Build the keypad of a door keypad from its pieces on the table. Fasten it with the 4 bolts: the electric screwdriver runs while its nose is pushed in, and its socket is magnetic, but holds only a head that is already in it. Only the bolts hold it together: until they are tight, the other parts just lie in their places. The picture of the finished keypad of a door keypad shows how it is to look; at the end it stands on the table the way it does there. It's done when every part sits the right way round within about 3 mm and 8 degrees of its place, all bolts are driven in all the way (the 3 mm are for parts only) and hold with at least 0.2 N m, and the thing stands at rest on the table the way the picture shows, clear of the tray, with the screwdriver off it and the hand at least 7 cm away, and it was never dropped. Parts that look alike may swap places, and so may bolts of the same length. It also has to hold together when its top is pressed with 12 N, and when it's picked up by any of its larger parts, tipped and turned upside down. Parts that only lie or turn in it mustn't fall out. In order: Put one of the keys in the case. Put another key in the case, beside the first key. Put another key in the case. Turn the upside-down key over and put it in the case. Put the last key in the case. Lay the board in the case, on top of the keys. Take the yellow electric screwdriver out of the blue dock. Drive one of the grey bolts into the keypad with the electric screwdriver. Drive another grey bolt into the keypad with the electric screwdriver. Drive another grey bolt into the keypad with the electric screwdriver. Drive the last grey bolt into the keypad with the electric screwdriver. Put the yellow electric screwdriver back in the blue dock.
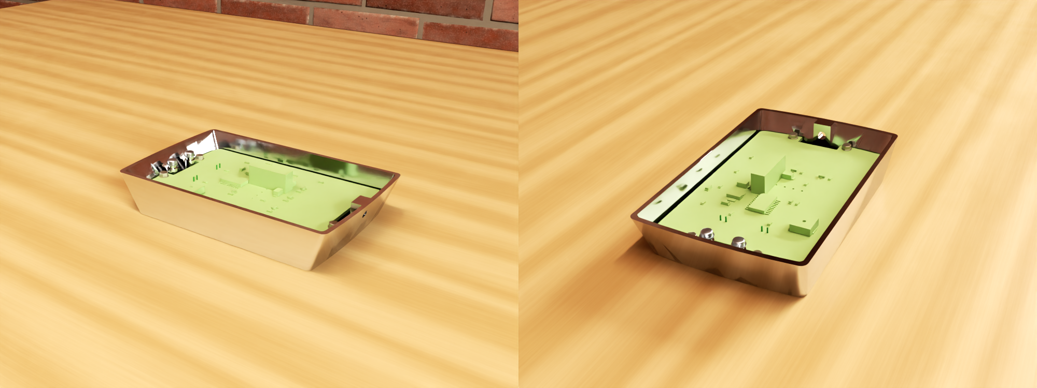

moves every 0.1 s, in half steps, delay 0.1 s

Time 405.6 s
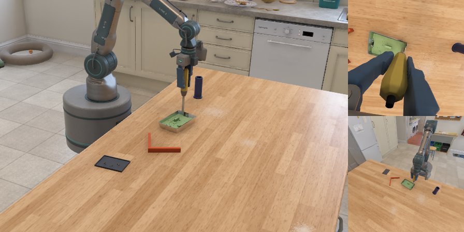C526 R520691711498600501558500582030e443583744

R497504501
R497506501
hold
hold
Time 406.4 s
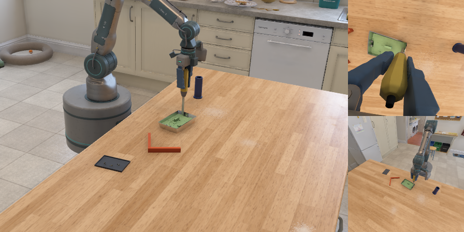C526 R520691711498600500558501582030e443583744

hold
hold
R499504502
hold
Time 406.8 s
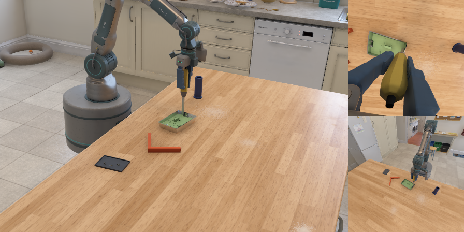C526 R520691711498600501558500582030e444583743

R497504501
R497504501
hold
hold
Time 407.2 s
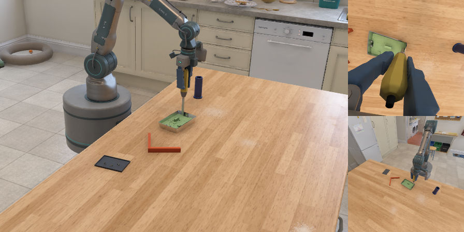C526 R520692711499600501558500582030e444583744

hold
hold
R497504501
hold
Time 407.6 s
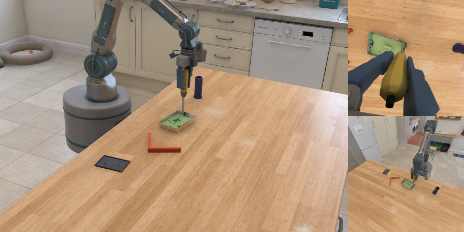C526 R520692711498600501558500582030e444583744

hold
R499504502
hold
hold
